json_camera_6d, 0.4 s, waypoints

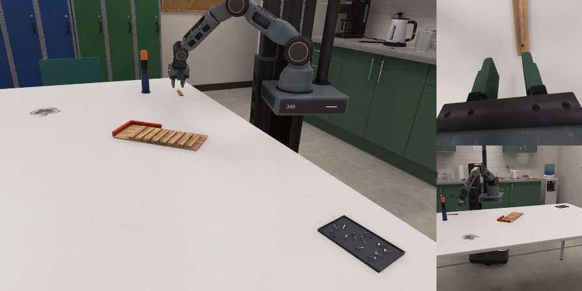R -205 -311 1656, -17 66 73, 95 -10 30, 36. Base. Camera 469, 3 -91 -41
{"arm": {"position": [-0.205, -0.311, 1.656], "rotation": [-0.271, -0.743, 0.613, 0.948, -0.095, 0.303], "gripper": 0.036}, "base": [0.000, 0.000, 0.000]}

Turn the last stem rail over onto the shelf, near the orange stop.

{"arm": {"position": [-0.211, -0.305, 1.640], "rotation": [-0.271, -0.744, 0.611, 0.948, -0.096, 0.304], "gripper": 0.036}, "base": [0.000, 0.000, -0.164]}
